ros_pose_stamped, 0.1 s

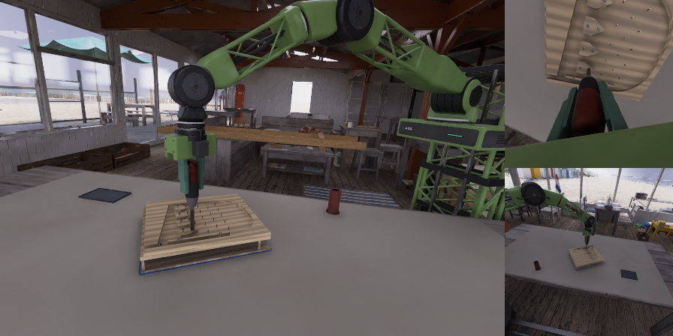R 1114 255 157, 0 1 -100, -82 -57 0, 32. Base. Camera 1117 842 379, -24 -93 -26, -97 24 5
pose: {position: {x: 1.1143, y: 0.2546, z: 0.1572}, orientation: {x: -0.887, y: 0.462, z: 0.003, w: 0.003}}
gripper: {position: 0.0322}
base: {forward: 0.0000, left: 0.0000, turn_left: 0.000}

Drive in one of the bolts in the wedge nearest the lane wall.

pose: {position: {x: 1.1143, y: 0.2546, z: 0.1541}, orientation: {x: -0.885, y: 0.466, z: 0.004, w: 0.005}}
gripper: {position: 0.0000}
